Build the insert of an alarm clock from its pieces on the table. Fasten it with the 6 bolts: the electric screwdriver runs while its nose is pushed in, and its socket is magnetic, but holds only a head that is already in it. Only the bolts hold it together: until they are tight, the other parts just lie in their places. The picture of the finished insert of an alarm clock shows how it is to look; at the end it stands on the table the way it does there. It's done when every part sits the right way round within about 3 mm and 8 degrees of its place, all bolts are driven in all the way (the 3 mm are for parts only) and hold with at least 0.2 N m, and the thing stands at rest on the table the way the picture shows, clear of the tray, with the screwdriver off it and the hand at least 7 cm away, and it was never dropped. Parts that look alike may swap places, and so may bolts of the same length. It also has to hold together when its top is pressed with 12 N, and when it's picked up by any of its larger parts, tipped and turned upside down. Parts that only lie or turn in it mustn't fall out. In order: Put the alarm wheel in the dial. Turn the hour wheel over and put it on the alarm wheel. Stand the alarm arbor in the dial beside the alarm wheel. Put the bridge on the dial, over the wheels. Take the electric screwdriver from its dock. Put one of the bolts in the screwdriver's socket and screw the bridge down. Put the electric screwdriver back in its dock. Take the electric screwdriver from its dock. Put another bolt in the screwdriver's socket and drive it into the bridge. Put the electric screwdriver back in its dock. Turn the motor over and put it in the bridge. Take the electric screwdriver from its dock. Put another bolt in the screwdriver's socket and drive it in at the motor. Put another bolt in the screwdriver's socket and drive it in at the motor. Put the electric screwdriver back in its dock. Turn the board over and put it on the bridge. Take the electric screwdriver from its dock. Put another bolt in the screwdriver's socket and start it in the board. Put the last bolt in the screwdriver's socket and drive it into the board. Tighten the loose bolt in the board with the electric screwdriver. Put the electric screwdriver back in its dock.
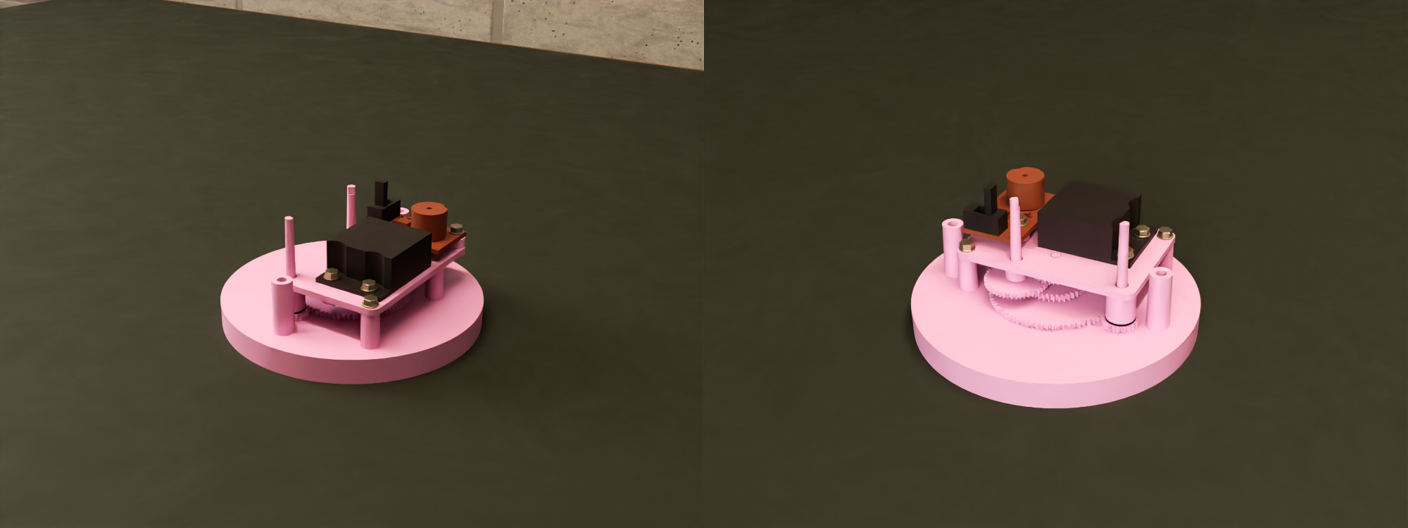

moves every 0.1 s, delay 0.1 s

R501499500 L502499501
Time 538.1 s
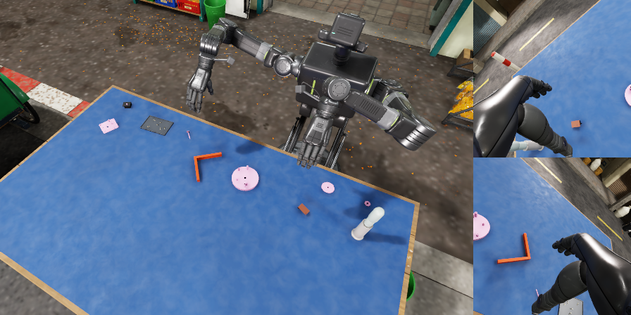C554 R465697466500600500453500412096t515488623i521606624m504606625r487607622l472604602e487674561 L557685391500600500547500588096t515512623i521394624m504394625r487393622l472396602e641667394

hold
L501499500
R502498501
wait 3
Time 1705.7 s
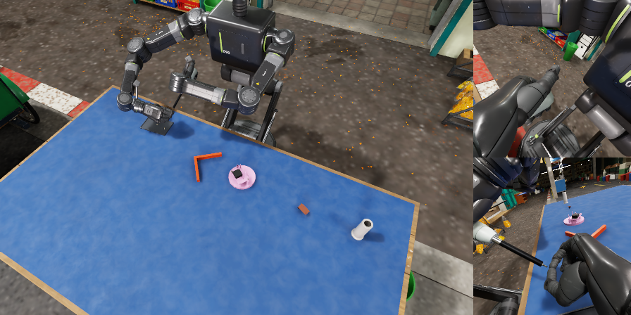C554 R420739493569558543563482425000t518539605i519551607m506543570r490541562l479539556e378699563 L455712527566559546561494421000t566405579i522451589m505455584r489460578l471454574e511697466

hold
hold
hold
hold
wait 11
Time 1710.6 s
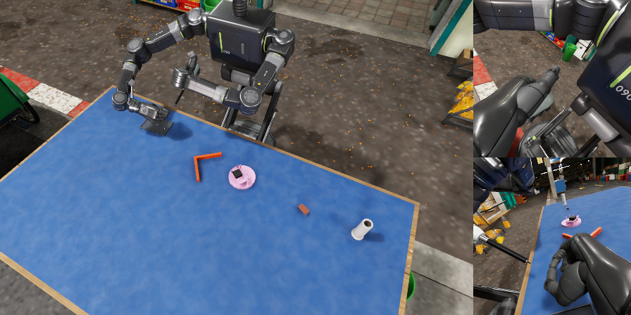C554 R416736491569558543563482425000t518539605i519551607m506543570r490541562l479539556e378698560 L458708530566559546561495421000t566405579i522451589m505455584r489460578l471454574e513697465

L501499500
hold
hold
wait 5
B497507500
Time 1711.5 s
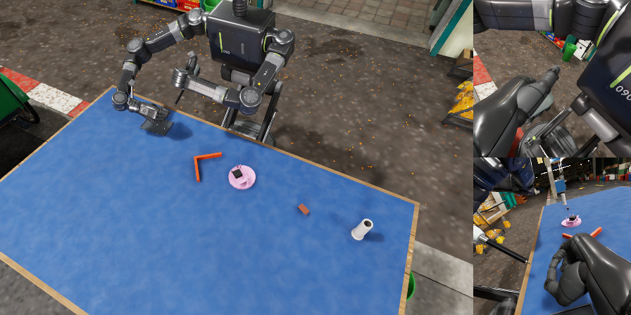C554 R416736491569558543563482425000t518539605i519551607m506543570r490541562l479539556e378698560 L458708530566559546561495421000t566405579i522451589m505455584r489460578l471454574e513697465

B493519500
B488533500
B483544501
B480551501
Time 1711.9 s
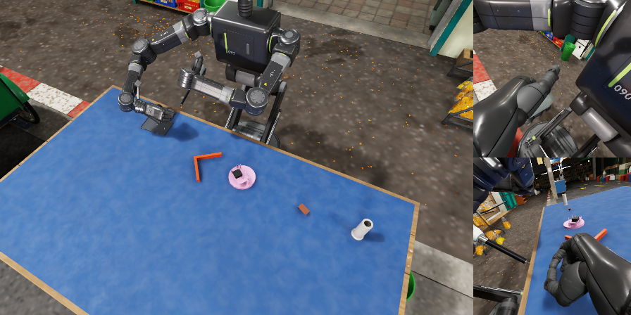C554 R430736489569558543563482425000t518539605i519551607m506543570r490541562l479539556e392698559 L472709528566559546561495421000t566405579i522451589m505455584r489460578l471454574e527697463

B480552500
B482549500
B485540500
B489530500
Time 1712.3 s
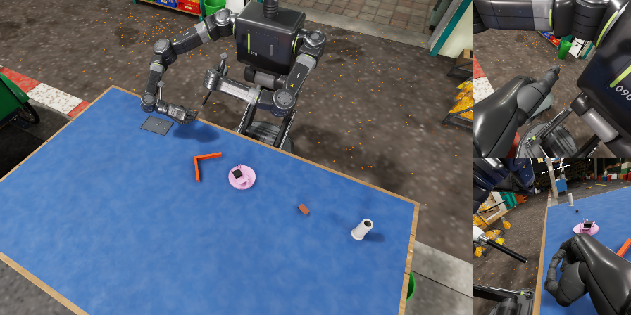C554 R454735487568559544563482425000t518539605i519551607m506543570r490541562l479539556e415698556 L496708525566559547561495421000t566405579i522451589m505455584r489460578l471454574e549697461

B494516500
hold
hold
hold
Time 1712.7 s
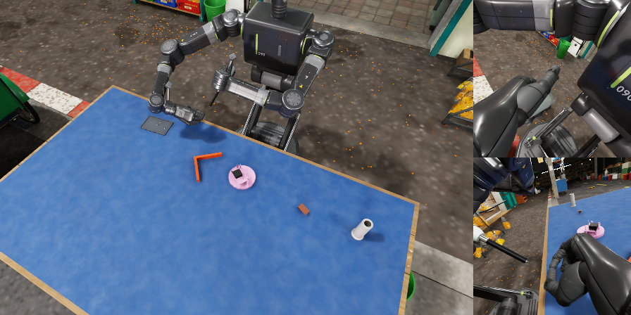C554 R457736486569558544563482425000t518539605i519551607m506543570r490541562l479539556e419698555 L499709525566559547561495421000t566405579i522451589m505455584r489460578l471454574e553697461

hold
hold
hold
hold
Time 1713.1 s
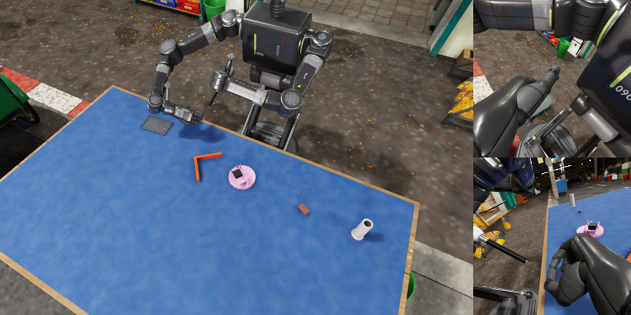C554 R457736486569558544563482425000t518539605i519551607m506543570r490541562l479539556e419698556 L499708525566559547561495421000t566405579i522451589m505455584r489460578l471454574e554697460

hold
hold
hold
hold
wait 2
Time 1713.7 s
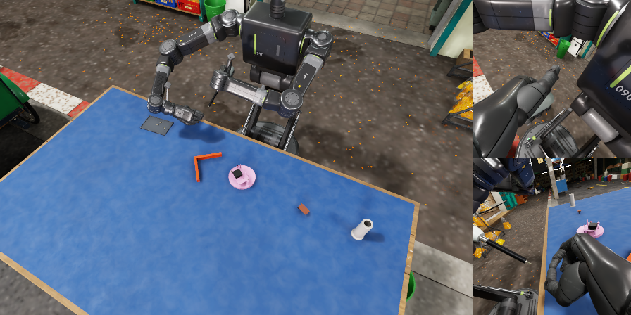C554 R457736486569558544563482425000t518539605i519551607m506543570r490541562l479539556e419698556 L499708525566559547561495421000t566405579i522451589m505455584r489460578l471454574e553697460

hold
hold
hold
hold
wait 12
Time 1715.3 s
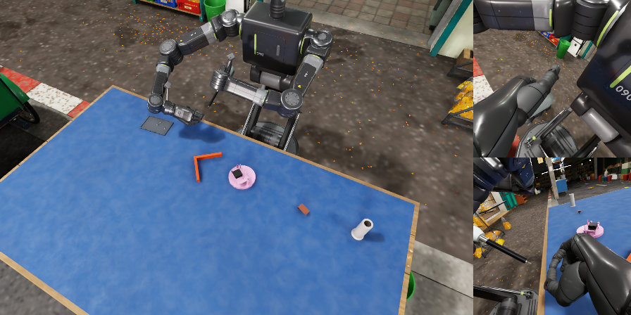C554 R457736486569558544563482425000t518539605i519551607m506543570r490541562l479539556e419698556 L499708525566559547561495421000t566405579i522451589m505455584r489460578l471454574e553697460

hold
hold
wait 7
Rt500499502i500500502 L501497499500499501500
R504498500499501502500t501487513i497512513m500500502r500500501l500500501 L500493495501497501500
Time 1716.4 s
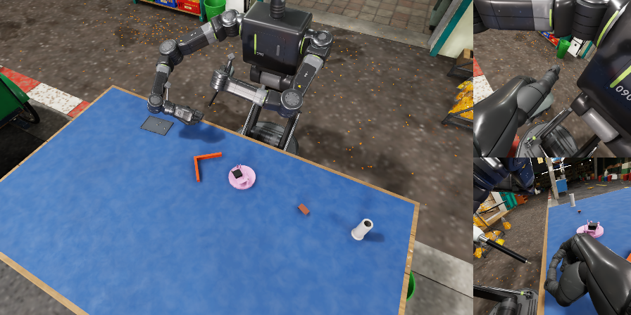C554 R457736486569558544563482425000t518539606i519551608m506543570r490541562l479539556e419698556 L499708525566559547561495421000t566405579i522451589m505455584r489460578l471454574e554697460

R507496499498502503500t501469520i495537519r500499503l500500502 L500488489502495501500
R510494497497503505500t500458515i496548513m500500502l500500503 L500482481504491502500
R512493496497505506500t497465505m500500502r500500502 L500477475506488503500
R516491494496506508500t496480499i501518497m500501503r500500502 L500471472507486503500
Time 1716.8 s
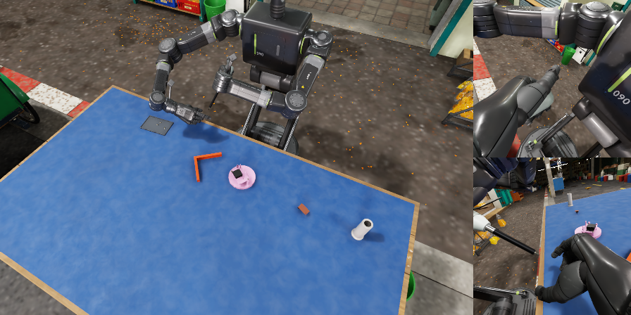C554 R460734485567564539561483423057t518498625i514598626m506543572r490540565l478539559e418696559 L498702518558557558570501429000t566405579i522451589m505455584r489460578l471454574e559696457

R519490493494507509500t497491498 L500467470508484503500
R520489493494507510500 L500463468508484503500e525493489
R520489494494507511500 L500463466508484502500
R520488494494507511500 L499464466508484502500
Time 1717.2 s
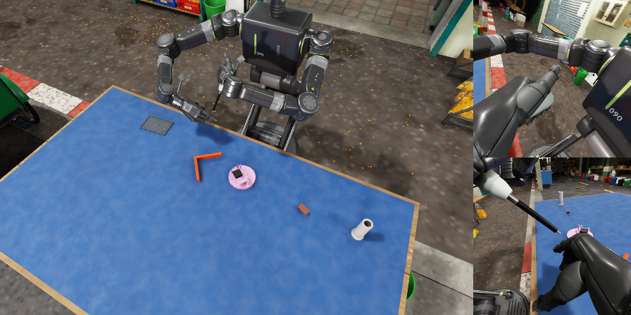C554 R468731481560576527556485418067t515490623i515599626m506544574r490540566l478539559e416692563 L497687505541550576585510448000t566405579i522451589m505455584r489460578l471454574e569694453

R520489494494508511500 L498466467509483503500
R521489493494508510500e497485502 L498465468509483503500e519493494
R522490493494508510500 L499466469509484503500
R522490492494507511500 L499466470508484503500
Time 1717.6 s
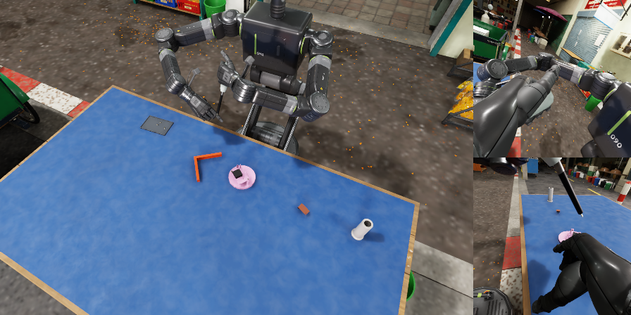C554 R476727477550586514548486413067t515490623i515599626m506544574r490540566l478539559e414686564 L494673492519540590594519471000t566405579i522451589m505455584r489460578l471454574e578692450

R521490492494507511500 L498467470508483502500
R521490491493508511500 L498467470508483502500
R520493490493508510500 L498472470508484503500e516494497
R518497487494507510500 L499482469508484503500
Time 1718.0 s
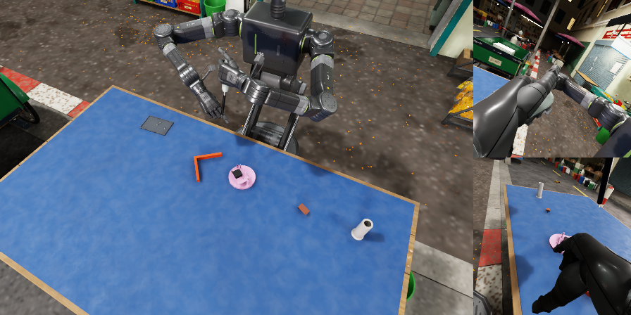C554 R484725473536593501541485410067t515490623i515599626m506544574r490540566l478539559e414679560 L492660479496529596597524497000t566405579i522451589m505455584r489460578l471454574e584690448

R515500481494507510500e506487476 L498494469508483503500
R513504475494508511500 L498509469509483502500
R512507473494508511500 L499519470509484502500
R512510472494508511500 L499523471508484502500
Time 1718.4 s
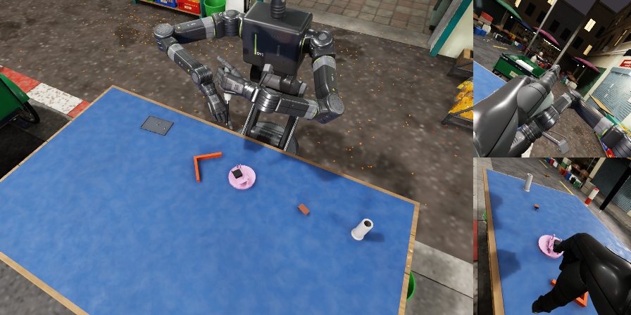C554 R488727463521597491534484407067t515490623i515599626m506544574r490540566l478539559e418676549 L490662465472515595594525524000t566405579i522451589m505455584r489460578l471454574e592696449

R512511472494507511500 L498522473508484503500
R511511472493507511500 L496523472508483503500
R511512473493508511500 L496523472508483502500e513518508
R510513473493508511500 L497522472508483502500
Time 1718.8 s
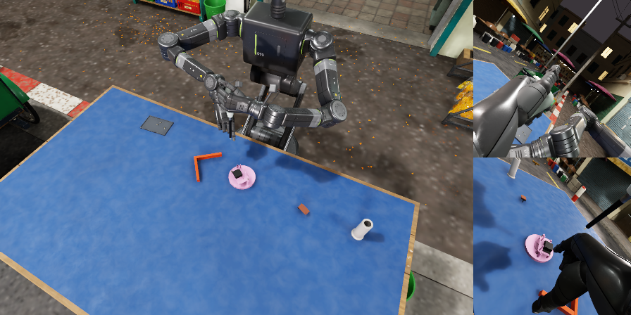C554 R492732450505598481527480406067t515490623i515599626m506544574r490540566l478539559e425680535 L487672453450502586584524548000t566405579i522451589m505455584r489460578l471454574e598705453

R510513472494508511500 L498522473508484502500i500502495
R511513472494508511500 L497523474508484502500
R511511473494507510500 L496522474508483502500
R509510474494507510500 L496521474508483502500i500502494
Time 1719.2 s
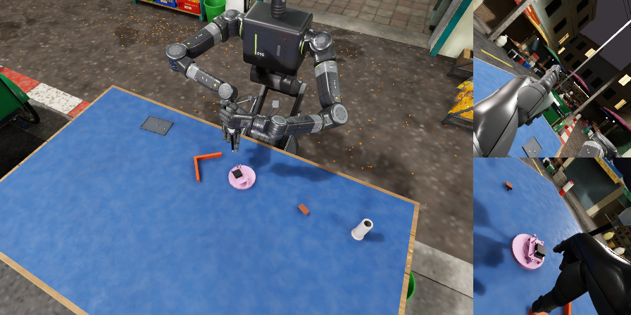C554 R496738438488596474519476405067t515490623i515599626m506544574r490540566l478539559e435686523 L485681440431490571569519570000t566405579i522451588m505455584r489460578l471454574e601714457

R507509477494507510500 L497520475508484502500e499520512
R506511482495505508500 L497520476508485502500
R505513488496503505500e517508488 L498519480507487501500r500500495
R503515494498502503500 L498520486504491500500
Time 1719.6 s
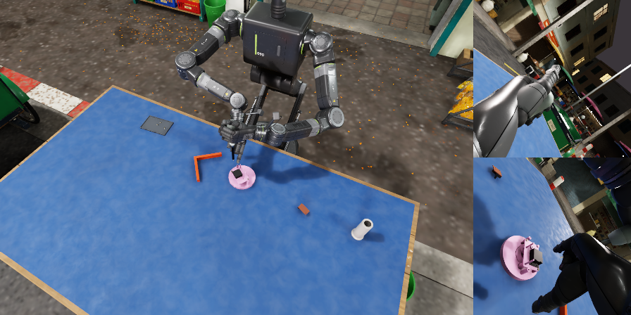C554 R498742429475592469515472405067t515490623i515599626m506544574r490540566l478539559e444690516 L483690429418481553552511585000t566405579i522451588m505455584r489460578l471454574e601722462

R501515498 L499520492502495500500
R500513501 L500519497m500500494
R500508502 L500514501
L500507502
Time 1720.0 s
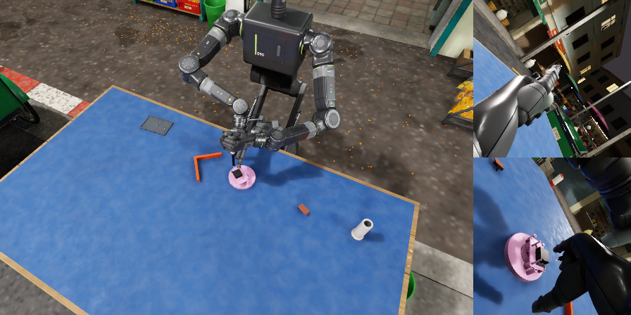C554 R499748428473591469515472405067t515490623i515600626m506544574r490540566l478539559e446693515 L483698426415479549548510587000t566405579i522451588m505455584r489461578l471454574e599727466

R500500501 L500501502
R500499501
L499499502500500499500
hold
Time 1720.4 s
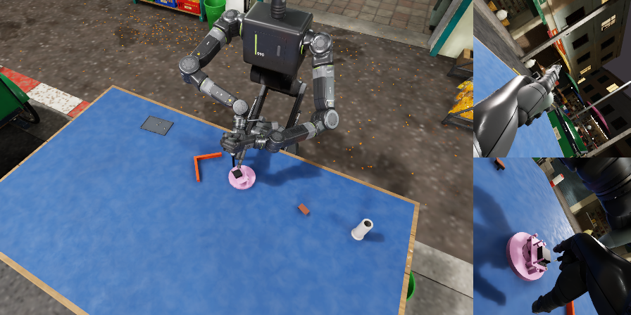C554 R499748428474591469515472405067t515490623i515600626m506544574r490540566l478539559e446694515 L483699426415479549548509587000t566405579i522451588m505455584r489461578l471454574e599728467

hold
hold
hold
hold
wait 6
